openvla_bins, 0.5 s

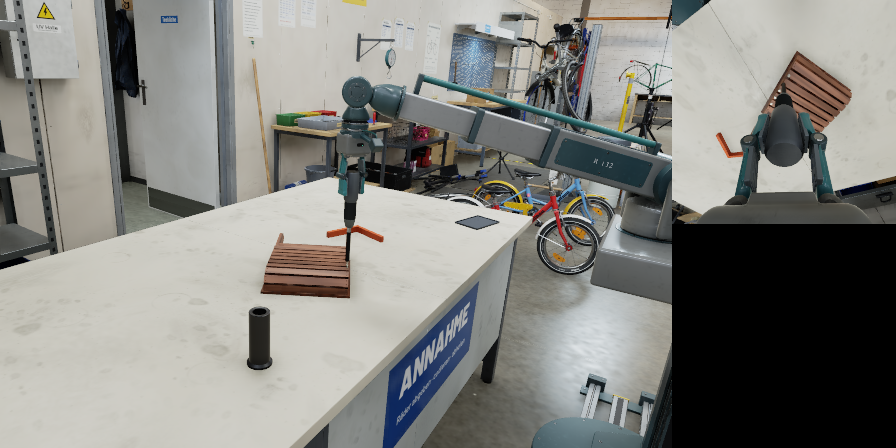R 37 -87 1192, -5 95 31, -85 13 -52, 36. Base. Camera 540, 4 -95 -31

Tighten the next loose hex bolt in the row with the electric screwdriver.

128 129 128 128 133 130 71 128 128 128
